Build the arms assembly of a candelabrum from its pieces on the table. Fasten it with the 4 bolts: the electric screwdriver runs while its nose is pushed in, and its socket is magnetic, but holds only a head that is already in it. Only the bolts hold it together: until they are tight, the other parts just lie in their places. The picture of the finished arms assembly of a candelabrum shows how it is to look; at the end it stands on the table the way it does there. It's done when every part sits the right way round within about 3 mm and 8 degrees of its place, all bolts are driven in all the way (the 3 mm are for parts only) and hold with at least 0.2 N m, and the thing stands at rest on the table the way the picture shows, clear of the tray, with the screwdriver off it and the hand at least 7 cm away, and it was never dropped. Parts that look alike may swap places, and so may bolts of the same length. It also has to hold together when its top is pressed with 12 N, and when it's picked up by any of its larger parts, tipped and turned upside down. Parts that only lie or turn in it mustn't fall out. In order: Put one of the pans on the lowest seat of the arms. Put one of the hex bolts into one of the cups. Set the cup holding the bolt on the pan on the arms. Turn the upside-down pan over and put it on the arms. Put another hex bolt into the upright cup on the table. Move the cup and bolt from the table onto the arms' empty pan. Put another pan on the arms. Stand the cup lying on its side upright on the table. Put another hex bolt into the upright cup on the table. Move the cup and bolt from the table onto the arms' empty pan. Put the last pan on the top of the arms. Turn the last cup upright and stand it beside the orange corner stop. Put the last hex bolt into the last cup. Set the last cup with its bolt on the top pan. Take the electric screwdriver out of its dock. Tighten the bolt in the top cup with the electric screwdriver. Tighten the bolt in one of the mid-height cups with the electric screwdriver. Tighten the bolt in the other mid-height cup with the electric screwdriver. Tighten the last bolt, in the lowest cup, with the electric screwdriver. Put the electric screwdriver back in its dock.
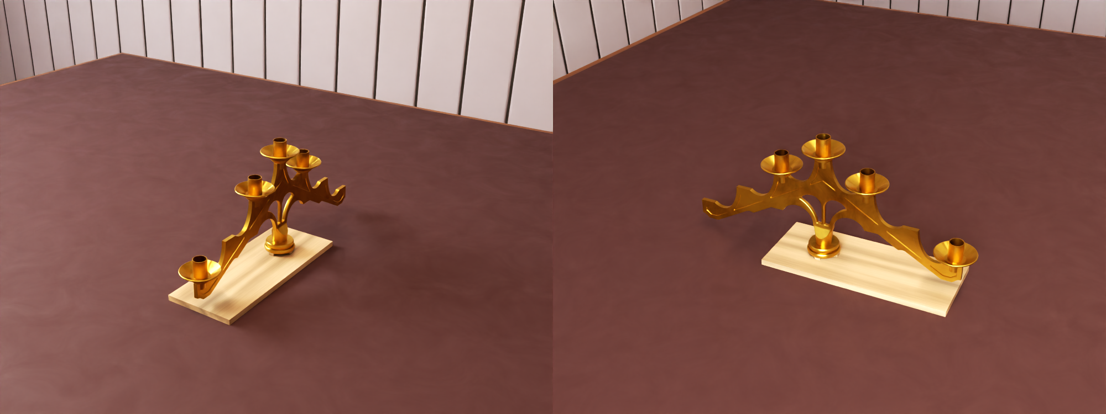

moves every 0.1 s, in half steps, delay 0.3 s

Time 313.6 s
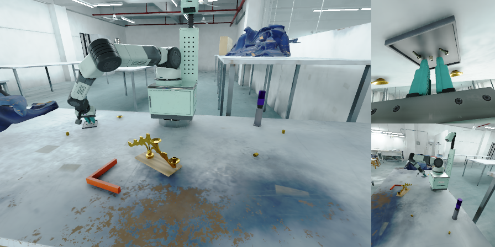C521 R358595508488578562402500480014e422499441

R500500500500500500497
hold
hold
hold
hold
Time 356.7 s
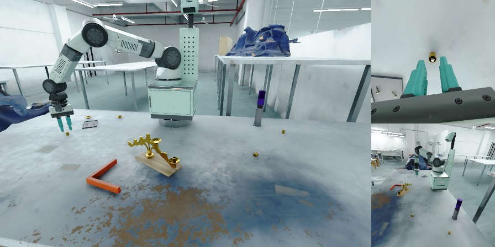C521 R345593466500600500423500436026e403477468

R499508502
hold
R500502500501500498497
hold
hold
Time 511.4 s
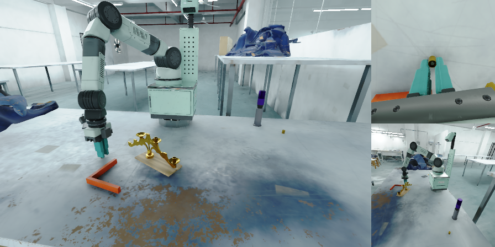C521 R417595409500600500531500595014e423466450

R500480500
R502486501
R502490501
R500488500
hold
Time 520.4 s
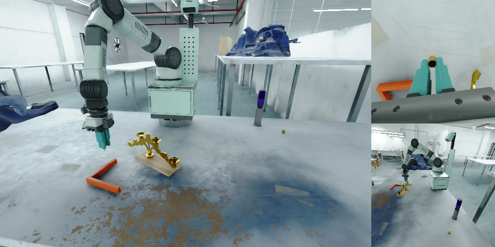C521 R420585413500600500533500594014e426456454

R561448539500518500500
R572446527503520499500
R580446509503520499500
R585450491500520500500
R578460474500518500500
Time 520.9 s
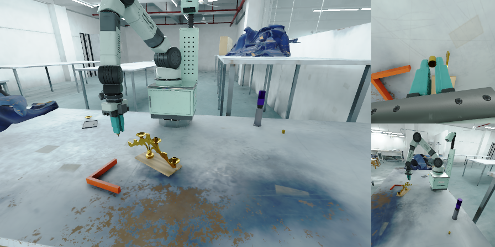C521 R435572424500600500547500588014e439440459

R564472465501514498500
R554478460501510498500
R543488463501508498500
R530500471500506500500
R521510479500504500500
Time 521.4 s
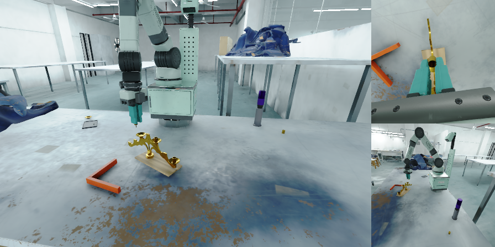C521 R455562417500600500560500580014e454433459

R507514490
R499512497
R497510501
hold
R500502500
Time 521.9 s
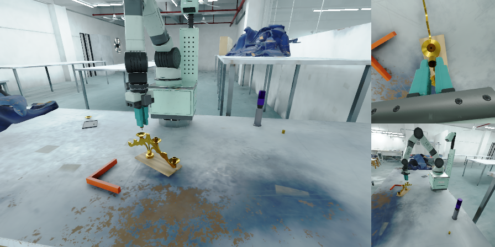C521 R460564412500600500563500578014e456436455

hold
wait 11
R497504501
R494510504
R493514505
R494516504500502500500
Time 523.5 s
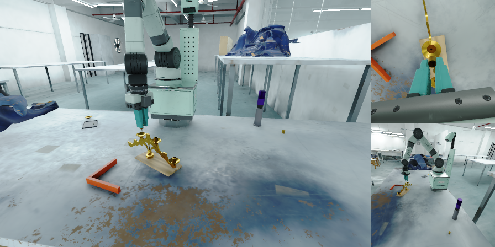C521 R459565412500600500563500578014e456436455

R495514502
R497510501
R500506500
R500506500
hold
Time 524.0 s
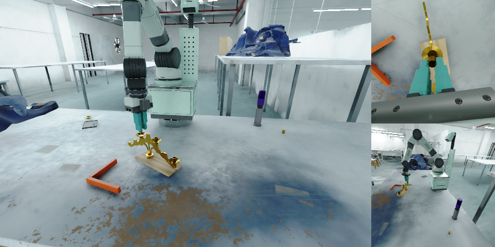C521 R458568413500600500563500577014e455438453

hold
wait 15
R500500500500502500500
R500500500500506500500
R500502500500510500500
R500506500
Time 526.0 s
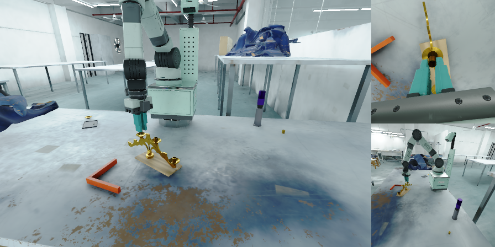C521 R458569413500600500564500577014e455439452

R500510500
R500510500
R500510500
R500508500
R500504500
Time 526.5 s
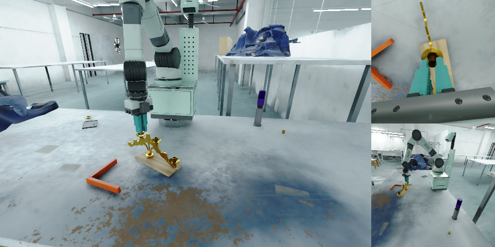C521 R458571413500600500567500574014e456440451

R500502500
R500502500
R500502500
R500502500
R500502500
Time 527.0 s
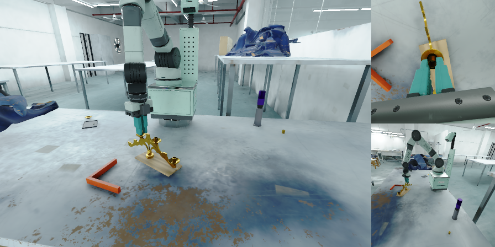C521 R458572413500600500567500574014e456441450

R500502500
R500502500
R500502500
R500502500
R500504500
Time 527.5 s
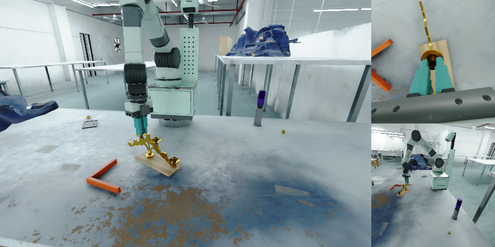C521 R458573413500600500567500574014e456441450

R500500500
hold
hold
hold
hold
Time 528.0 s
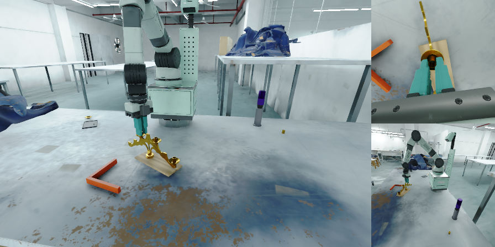C521 R458573413500600500567500574014e456441450

hold
hold
hold
hold
hold
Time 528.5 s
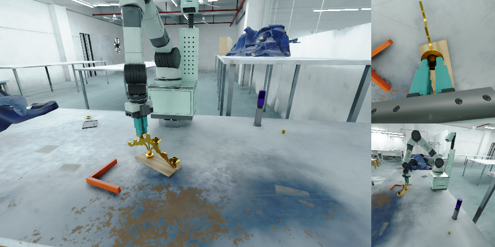C521 R458573413500600500567500574014e456441450

hold
hold
hold
hold
hold
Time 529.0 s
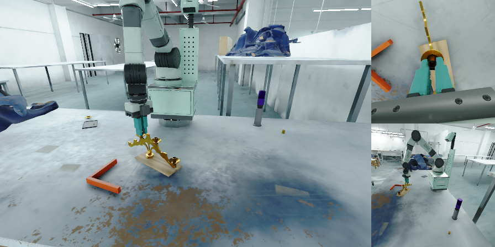C521 R458573413500600500567500574014e456441450

hold
hold
R500500500500500500510
hold
hold
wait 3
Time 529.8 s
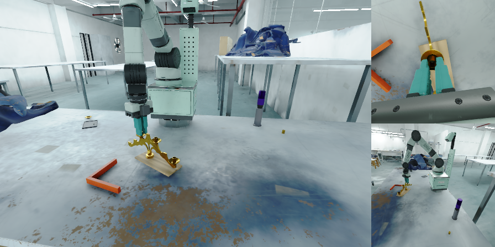C521 R458573413500600500567500574024e456441450

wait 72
R500498500
R500488500
R500476500500500500532
R496464504
R487460512500502500500
R474464525
R458474539500504500500
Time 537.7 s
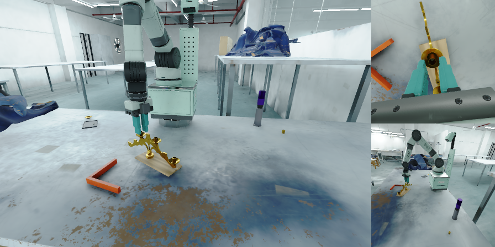C521 R458569413500600500567500574030e455438453

R446478554500506500500
R437478563500506500500
R430480568500506500500
R426484572502508501500
R427486571502508501500
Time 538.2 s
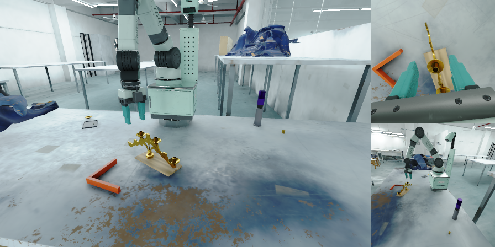C521 R447561424500600500570500572056e449430466

R430488568500508500500
R431490571500510500500
R434494574501510498500
R432498578500510500500
R435502577502510501500
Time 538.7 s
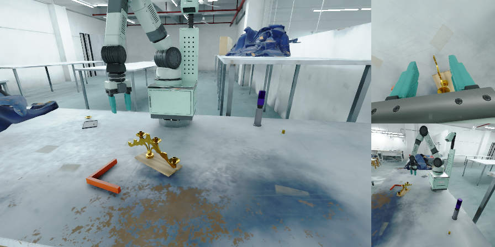C521 R427557443500600500575500566056e441426481

R434504579502510501500
R435504580500510500500
R441506582500510500500
R444512581502512501500
R442516576502510501500
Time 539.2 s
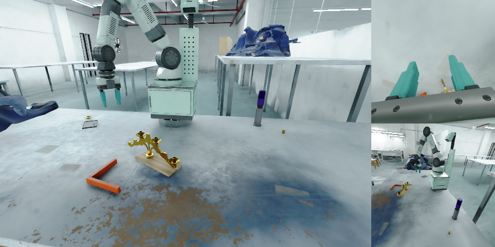C521 R409557464501600500581500559056e432426495

R435518575500510500500
R428520567500512500500
R427522560500510500500
R423524560502510501500
R423524560501510503500
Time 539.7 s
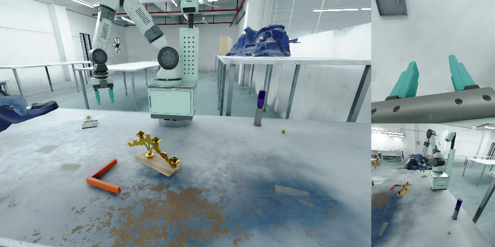C521 R392561485501600500586499550056e422430507

R425524561499510502500
R425524565500510500500
R426528568500510500500
R427530569502508501500
R428528567502508501500
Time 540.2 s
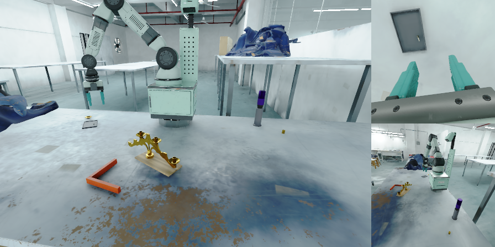C521 R371567502501600499591500542056e411441519

R427528564499508502500
R433526558499508502500
R441524551
R450520542502504501500
R457520537
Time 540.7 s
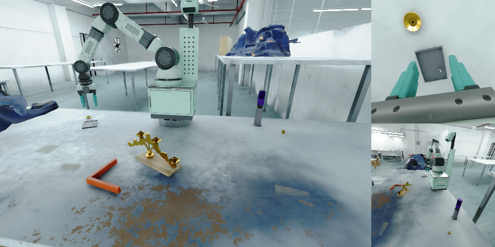C521 R351575520501600499594499534056e401455530

R468520529500502500500
R479520521500502500500
R490516511
R501512503
R503508499
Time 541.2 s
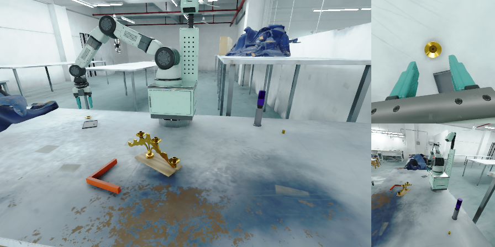C521 R340581530501600500595499531056e397465535

R503504499
R500502500
hold
hold
hold
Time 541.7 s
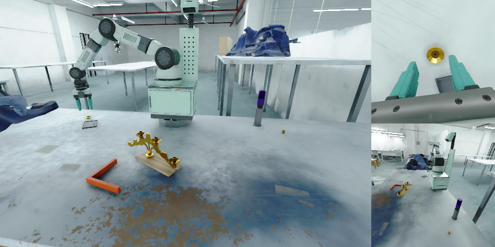C521 R339583531501600500595499531056e396466535

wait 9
R500502500
R504510497
R505522494
R508532493499500502500
R508538493
R506540492
